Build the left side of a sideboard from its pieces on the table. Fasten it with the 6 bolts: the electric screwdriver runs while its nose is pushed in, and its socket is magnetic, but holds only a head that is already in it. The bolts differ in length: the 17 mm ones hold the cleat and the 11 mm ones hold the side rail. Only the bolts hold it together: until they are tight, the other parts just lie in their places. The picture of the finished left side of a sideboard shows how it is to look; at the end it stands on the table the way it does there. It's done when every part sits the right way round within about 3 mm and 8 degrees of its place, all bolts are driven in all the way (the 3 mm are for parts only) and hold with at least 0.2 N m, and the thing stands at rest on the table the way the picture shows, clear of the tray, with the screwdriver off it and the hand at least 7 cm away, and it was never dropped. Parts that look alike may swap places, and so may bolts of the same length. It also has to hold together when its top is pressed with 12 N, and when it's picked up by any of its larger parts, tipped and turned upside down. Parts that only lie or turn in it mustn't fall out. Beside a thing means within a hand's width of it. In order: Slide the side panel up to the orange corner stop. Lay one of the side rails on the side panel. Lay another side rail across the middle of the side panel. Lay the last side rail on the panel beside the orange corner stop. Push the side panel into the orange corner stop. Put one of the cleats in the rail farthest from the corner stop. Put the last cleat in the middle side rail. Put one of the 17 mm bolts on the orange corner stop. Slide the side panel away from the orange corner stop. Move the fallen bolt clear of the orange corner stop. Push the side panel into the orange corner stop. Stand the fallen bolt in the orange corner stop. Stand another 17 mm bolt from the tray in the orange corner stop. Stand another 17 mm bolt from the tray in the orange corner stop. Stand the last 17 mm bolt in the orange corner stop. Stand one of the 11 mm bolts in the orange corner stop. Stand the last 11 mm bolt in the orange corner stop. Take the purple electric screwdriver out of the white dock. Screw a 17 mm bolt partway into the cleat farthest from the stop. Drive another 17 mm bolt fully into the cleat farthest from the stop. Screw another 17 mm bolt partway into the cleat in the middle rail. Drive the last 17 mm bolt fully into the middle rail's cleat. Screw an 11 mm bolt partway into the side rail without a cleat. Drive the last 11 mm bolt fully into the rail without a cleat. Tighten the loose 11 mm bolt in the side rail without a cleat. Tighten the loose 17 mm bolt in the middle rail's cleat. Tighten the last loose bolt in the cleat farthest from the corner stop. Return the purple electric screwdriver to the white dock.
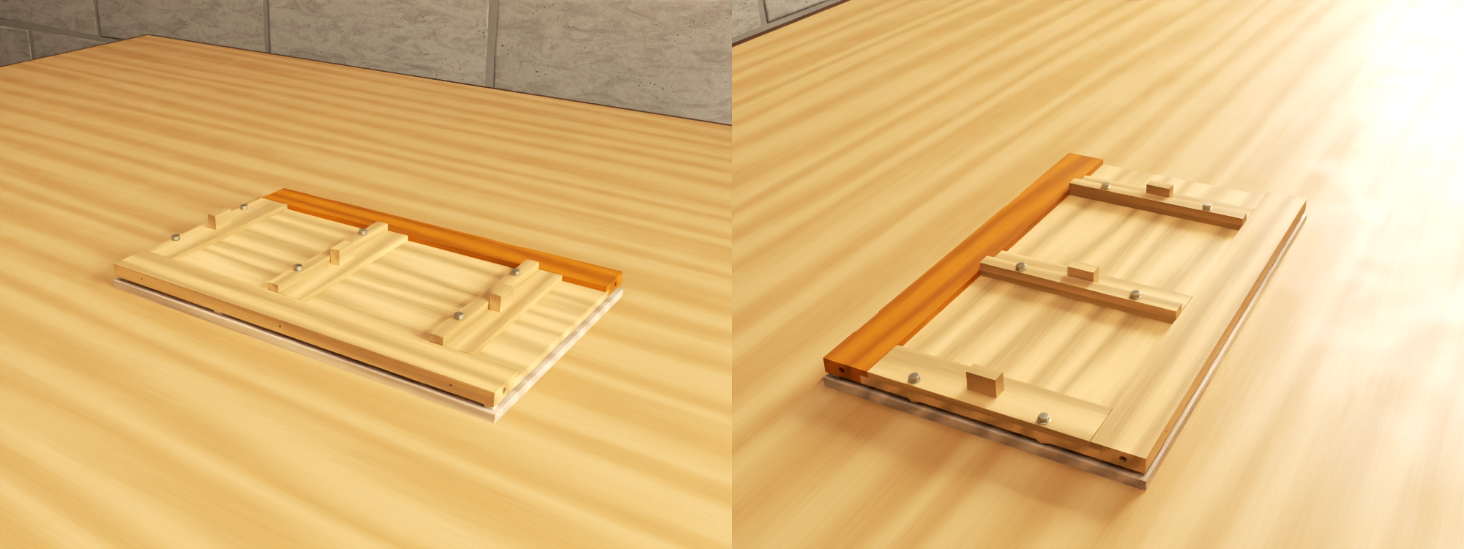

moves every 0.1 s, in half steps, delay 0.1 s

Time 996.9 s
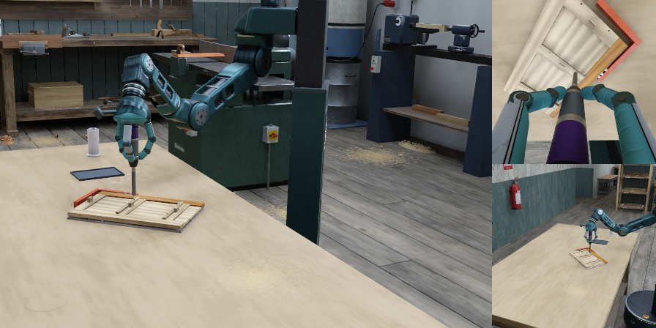C515 R427611686502600496513504599023t500479651i517510651m483510650e460593748

R502504502t502524486i477476480m515484489
Rt502524487i477476481m515484490
Rt502524487i477476481m514484489
Rt502524487i477476481m514484489
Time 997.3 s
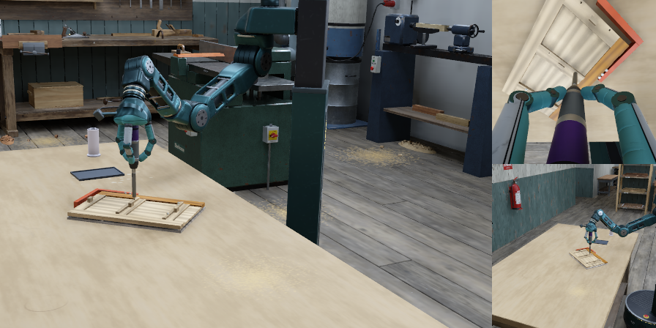C515 R427612686501600496513504599023t500479651i517510651m483510650e461594748

Rt502524487i477476481m514484489
Rt502524487i477476481m514484490
Rt502524487i477476481m514484490
Rt502524487i477476481m514484490
Rt502524487i477476481m514484490
Rt502524487i477476481m514484490
Rt502524487i477476480m514484489
Rt502523487i477476480m514484489
Rt502523487i477476481m514484490
Rt502524487i477476481m514484490
R500502500t502524487i477476481m514484490
R500506500t502524487i477476481m514484490
R500508500t502524487i477476481m514484490
R500508500t502524487i477476481m514484490
R500508500t502523487i477476481m514484490
R500510500t502523487i477476481m514484490
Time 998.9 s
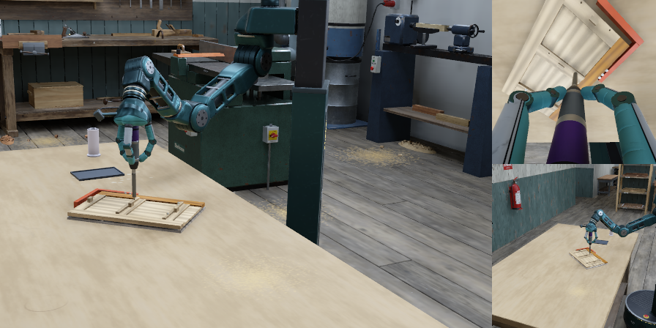C515 R427612686501600496513504599023t500479651i517510651m483510650e461595748

R500510500t502524487i477476481m514484490
R500510500t502524487i477476481m514484490
Rt502523488i477476481m514484490
R502510500t502523488i477476481m514484490
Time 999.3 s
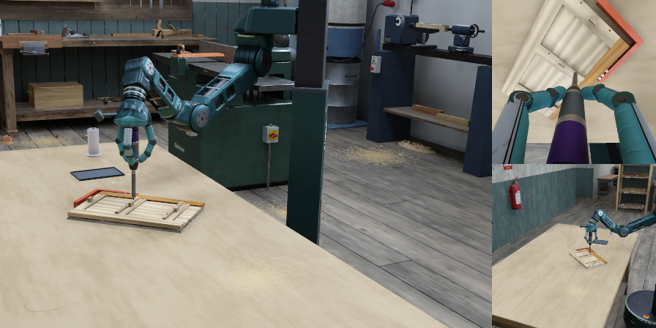C515 R427613686501600496513504599023t500479651i517510651m483510650e461595748

R502512500t502524487i477476481m514484490
Rt502524487i477476481m514484490
Rt502524487i477476481m514484490
Rt502523487i477476481m514484489
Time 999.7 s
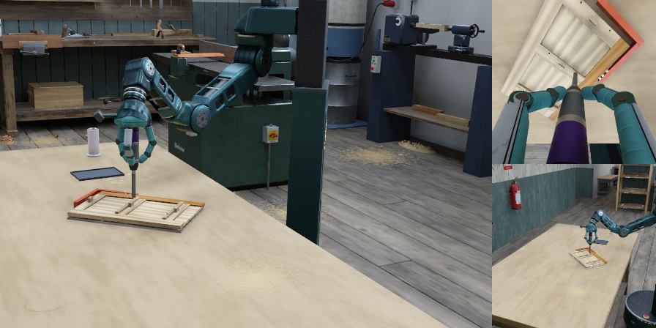C515 R427613686501600495513504599023t500479651i517510651m483510650e461595748

R500512500t502523487i477476481m514484489
Rt502524487i477476481m514484490
R502512500t502524487i477476481m514484490
Rt502523487i477476481m514484490
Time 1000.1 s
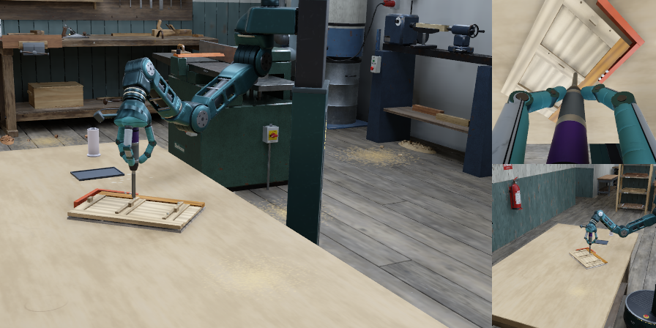C515 R427613686501600495513504599023t500479651i517510651m483510650e461595748

R502512500t502523487i477476481m514484489
Rt502524487i477476481m514484490
R500512500t502524487i477476481m514484490
R500514500t502523487i477476481m514484490
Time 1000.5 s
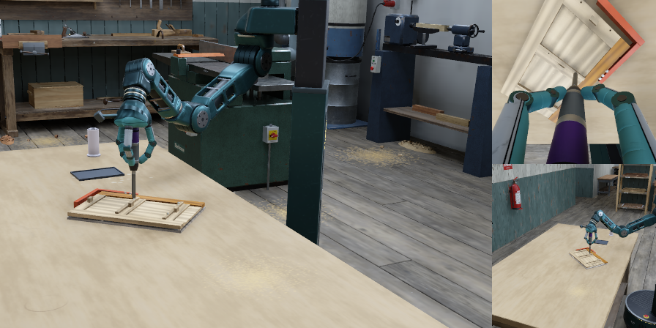C515 R427614686501600495513504599023t500479651i517510651m483510650e461596748

Rt502523487i477476481m514484489
Rt502523487i477476481m514484490
Rt502524487i477476481m514484490
Rt502524487i477476481m514484490
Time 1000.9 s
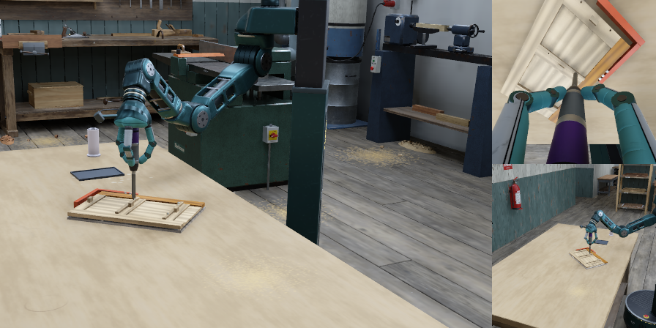C515 R427614686501600495513504599023t500479651i517510651m483510650e461596748

Rt502523487i477476481m514484490
Rt502523488i477476482m514484490
R500494498t502523487i477476481m514484490
R498428490t502524487i477476481m514484490
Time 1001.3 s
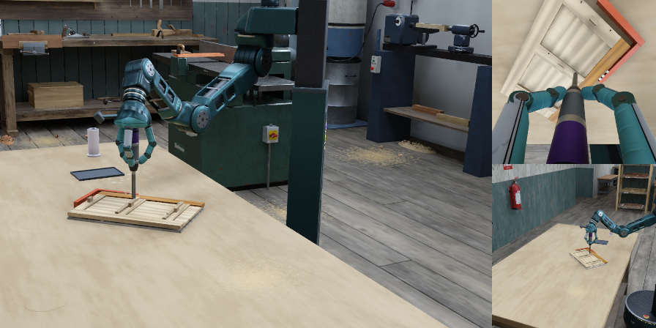C515 R427614686501600495513504599023t500479651i517510651m483510650e461596748

R497374486t502524487i477476481m514484490
R498388490t502524486i477476480m514484489
R502458500t502524487i477476481m514484490
Rt502524487i477476481m514484490
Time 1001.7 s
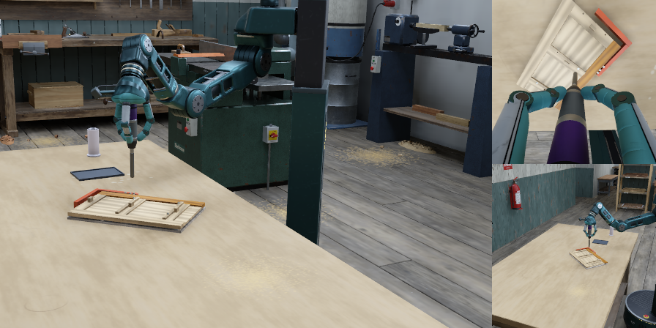C515 R427596684501600496513504599023t500479651i517510651m483510650e458582744

Rt502524487i477476481m514484490
Rt502524487i477476481m514484490
Rt502524487i477476481m514484490
Rt502524487i477476481m514484490
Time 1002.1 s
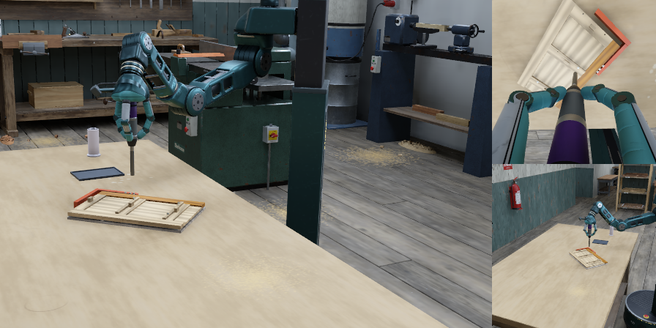C515 R427596684502600496513504599023t500479651i517510651m483510650e458582744

Rt502524487i477476481m514484490
Rt502524487i477476481m514484490
Rt502524487i477476481m514484490
Rt502524487i477476481m514484490
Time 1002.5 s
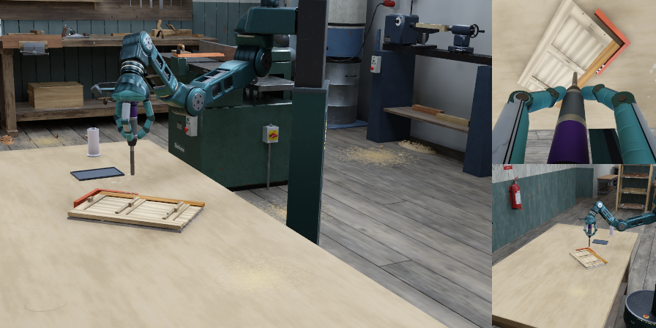C515 R427596684502600496513504599023t500479651i517510651m483510650e458582744

Rt502524487i477476481m514484490
Rt502524487i477476481m514484490
Rt502524487i477476481m514484490
Rt502524487i477476481m514484490
Rt502524487i477476481m514484490
Rt502524487i477476481m514484490
Rt502524487i477476481m514484490
Rt502524487i477476481m514484490
Rt502524487i477476481m514484490
Rt502524487i477476481m514484490
Rt502524487i477476481m514484490
Rt502524487i477476481m514484490
Rt502524487i477476481m514484490
Rt502524487i477476481m514484490
Rt502524487i477476481m514484490
Rt502524487i477476481m514484490
Rt502524487i477476481m514484490
Rt502524487i477476481m514484490
Rt502524487i477476481m514484490
Rt502524487i477476481m514484490
Rt502524487i477476481m514484490
Rt502524487i477476481m514484490
Rt502524487i477476481m514484490
Rt502524487i477476481m514484490
Rt502524487i477476481m514484490
Rt502524487i477476481m514484490
Rt502524487i477476481m514484490
Rt502524487i477476481m514484490
Rt502524487i477476481m514484490
Rt502524487i477476481m514484490
Rt502524487i477476481m514484490
Rt502524487i477476481m514484490
Rt502524487i477476481m514484490
Rt502524487i477476481m514484490
Rt502524487i477476481m514484490
Rt502524487i477476481m514484490
Rt502524487i477476481m514484490
Rt502524487i477476481m514484490
Rt502524487i477476481m514484490
Rt502524487i477476481m514484490
Rt502524487i477476481m514484490
Rt502524487i477476481m514484490
Rt502524487i477476481m514484490
Rt502524487i477476481m514484490
Rt502524487i477476481m514484490
Rt502524487i477476481m514484490
Rt502524487i477476481m514484490
Rt502524487i477476481m514484490
Rt502524487i477476481m514484490
Rt502524487i477476481m514484490
Rt502524487i477476481m514484490
Rt502524487i477476481m514484490
Rt502524487i477476481m514484490
Rt502524487i477476481m514484490
Rt502524487i477476481m514484490
Rt502524487i477476480m514484489
Rt502524487i477476480m514484489
Rt502524487i477476481m514484490
Rt502524487i477476481m514484490
Rt502524487i477476481m514484490
Rt502524487i477476480m514484489
Rt502524487i477476480m514484489
Rt502524487i477476480m514484489
Rt502524487i477476481m514484490
Rt502524487i477476481m514484490
Rt502524487i477476480m514484489
Rt502524487i477476480m514484489
Rt502524487i477476480m514484489
Rt502524487i477476480m514484489
Rt502524487i477476480m514484489
Rt502524487i477476480m514484489
Rt502524487i477476480m514484489
Rt502524487i477476480m514484489
Rt502524487i477476480m514484489e504494504
Rt502524487i477476480m514484489
Rt502524487i477476480m514484489e506492508
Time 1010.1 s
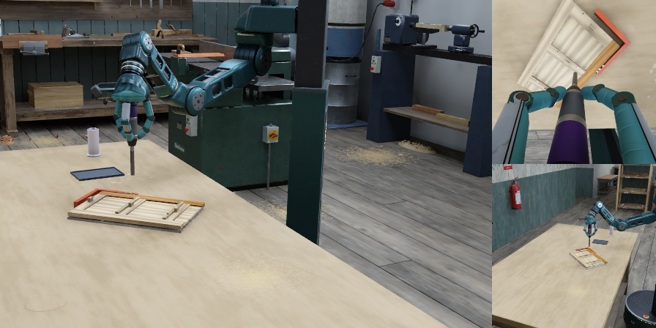C515 R427596684502600496513504599023t500479651i517510651m483510650e458581744

Rt502524487i477476480m514484489e506492508
R500498500t502524487i477476481m514484490
Rt502524487i477476480m514484489e506490510
Rt502524487i477476480m514484489e509484512
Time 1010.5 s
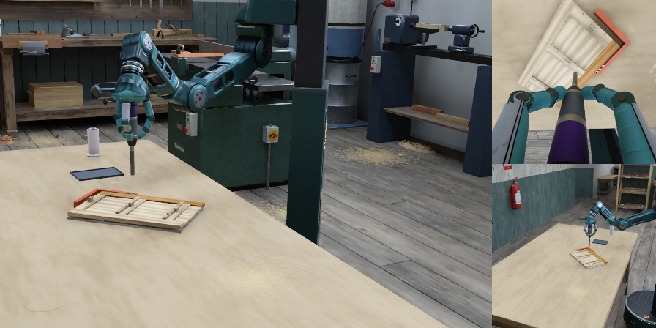C515 R427596684502600496513504599023t500479651i517510651m483510650e459579745

Rt502524487i477476480m514484489e511478513
Rt502524487i477476480m514484489e511480513
Rt502524487i477476480m514484489e511478513
Rt502524487i477476480m514484489e511478513
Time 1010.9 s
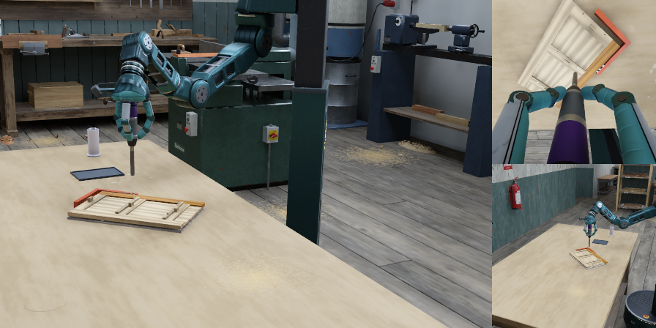C515 R427596684502600496513504599023t500479651i517510651m483510650e460576747

Rt502524487i477476480m514483489e511476513
Rt502524487i477476480m514483489e511476513
Rt502524487i477476480m514483489e509474514
Rt502524487i477476480m514483489e509476512
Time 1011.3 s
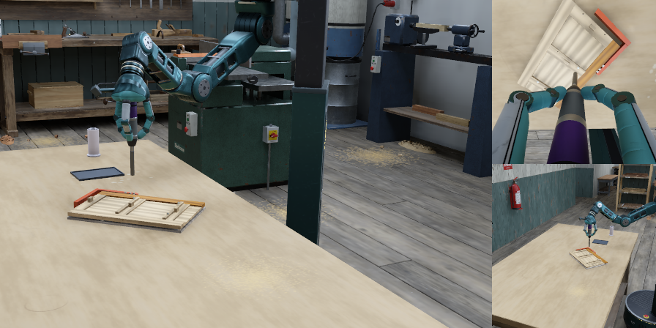C515 R427596684502600496513504599023t500479651i517510651m483510650e462572749

Rt502524487i477476480m514483489e509476512
Rt502524487i477476480m514483489e506478510
Rt502524487i477476480m514483489e506480508
Rt502524487i477476480m514483489
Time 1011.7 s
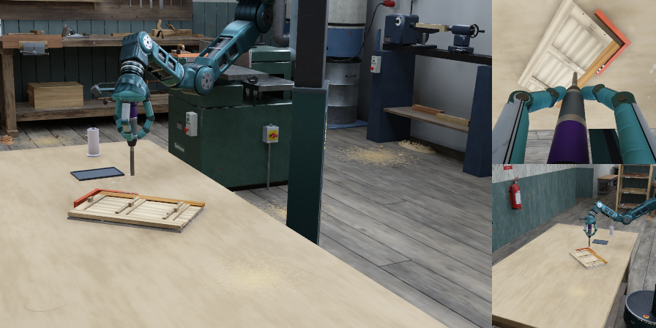C515 R427596684502600496513504599023t500479651i517510651m483510650e464567751

R500496502t502524487i477476480m514483489e504484506
Rt502524487i477476480m514483489
R500494500t502524487i477476480m514483489e504484504
Rt502524487i477476480m514483489
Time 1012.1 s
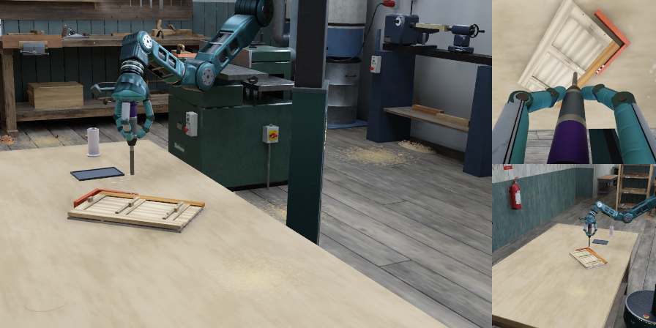C515 R427596684502600496513504599023t500479651i517510651m483510650e464564752

R500494500t502524487i477476480m514483489
Rt502524487i477476480m514483489
Rt502524487i477476480m514483489
Rt502524487i477476480m514483489
Rt502524487i477476480m514483489
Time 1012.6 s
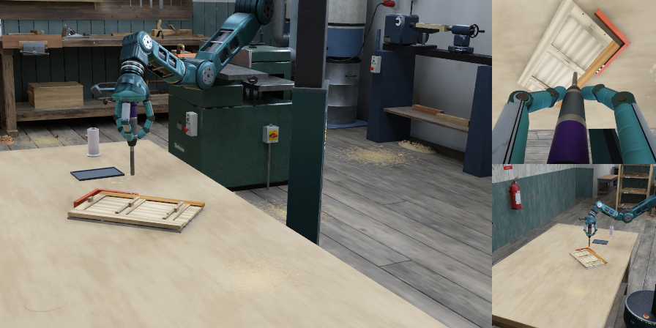C515 R427596684502600496513504599023t500479651i517510651m483510650e465563753

Rt502524487i477476480m514483489
Rt502524487i477476480m514483489
R498498504t502524487i477476480m514483489
R496502510t502524487i477476480m514483489
R493508520t502524487i477476480m514483489
R488516533t502524487i477476480m514483489
R484522547t502524487i477476480m514483489
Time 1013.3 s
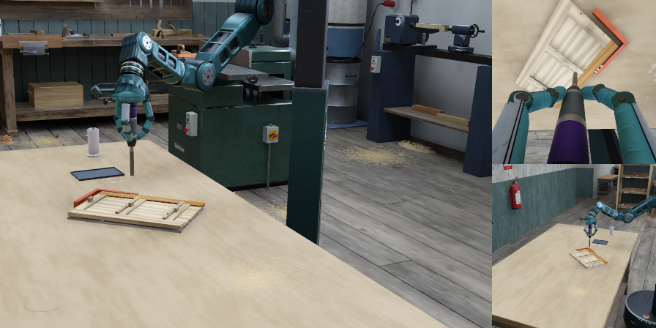C515 R426597686502600496513504599023t500479651i517510651m483510650e465564754

R483528557t502524487i477476480m514483489
R481530561t502524487i477476480m514483489
R483528557t502524487i477476480m514483489
R488522547t502524487i477476480m514483489
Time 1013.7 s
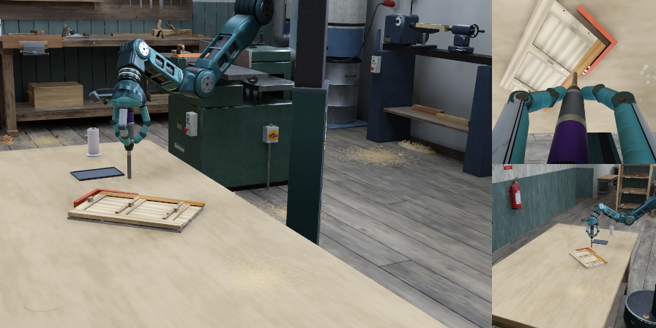C515 R422603697501600496513504599023t500479651i517510651m483510650e464571762

R492514532t502524487i477476480m514483489
R495508520500500500500t502524487i477476480m514483489
Rt502524487i477476480m514483489
Rt502524487i477476480m514483489
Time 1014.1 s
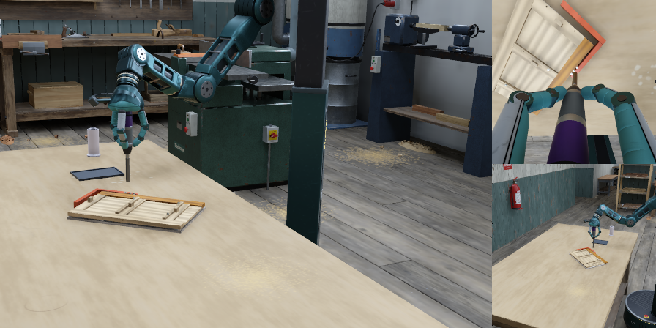C515 R420606704501600496513504599023t500479651i517510651m483510650e464576767

Rt502524487i477476480m514483489
Rt502524487i477476480m514483489
Rt502524487i477476480m514483489
Rt502524487i477476480m514483489
Rt502524487i477476480m514483489
Rt502524487i477476480m514483489
Rt502524487i477476480m514483489
Rt502524487i477476480m514483489
Rt502524487i477476480m514483489
Rt502524487i477476480m514483489
Rt502524487i477476480m514483489
Rt502524487i477476480m514483489
Rt502524487i477476480m514483489
Rt502524487i477476480m514483489
Rt502524487i477476480m514483489
Rt502524487i477476480m514483489
Rt502524487i477476480m514483489
Rt502524487i477476480m514483489
Rt502524487i477476480m514483489
Rt502524487i477476480m514483489
Rt502524487i477476480m514483489
Rt502524487i477476480m514483489
Rt502524487i477476480m514483489
Rt502524487i477476480m514483489
Rt502524487i477476480m514483489
Rt502524487i477476480m514483489
Rt502524487i477476480m514483489
Rt502524487i477476480m514483489
Rt502524487i477476480m514483489
Rt502524487i477476480m514483489
Rt502524487i477476480m514483489
Rt502524487i477476480m514483489
Rt502524487i477476480m514483489
Rt502524487i477476480m514483489
Rt502524487i477476480m514483489
Rt502524487i477476480m514483489
Rt502524487i477476480m514483489
Rt502524487i477476480m514483489
Rt502524487i477476480m514483489
Rt502524487i477476480m514483489
Rt502524487i477476480m514483489
Rt502524487i477476480m514483489
Rt502524487i477476480m514483489
Rt502524487i477476480m514483489
R500502500t502524487i477476480m514483489
R498510500t502524487i477476480m514483489
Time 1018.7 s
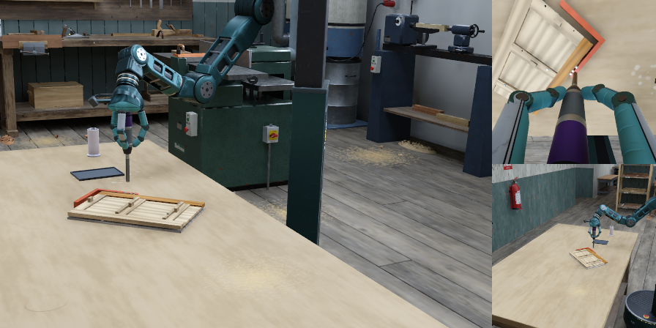C515 R420607704502600496513504599023t500479651i517510651m483510650e464576767

R494520498t502524487i477476480m514483489
R492528498t502524487i477476480m514483489
R492530498t502524487i477476480m514483489
R496528500t502524487i477476480m514483489
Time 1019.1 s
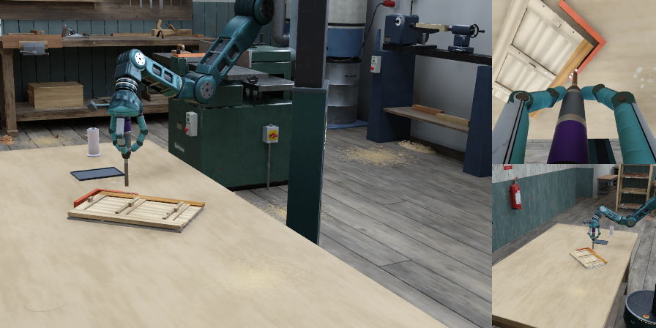C515 R419611704502600496513504599023t500479651i517510651m483510650e464576767

R500522502t502524487i477476480m514483489
R502520502t502524487i477476480m514483489
R502520504502500500500t502523487i477476480m514483489
R502520502t502523488i477476481m513483490
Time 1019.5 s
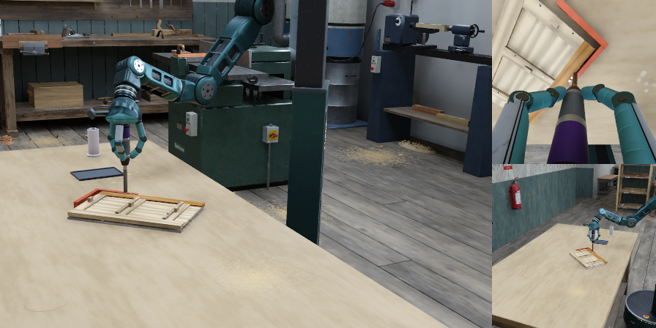C515 R418615704501600495513504599023t500479651i517510650m483510650e465577768

R502520502t502524487i478477482m513483490
Rt502523488i477476481m513483490
R502512502t502523488i477476481m513483490
R502508502t502523488i477476481m513483490
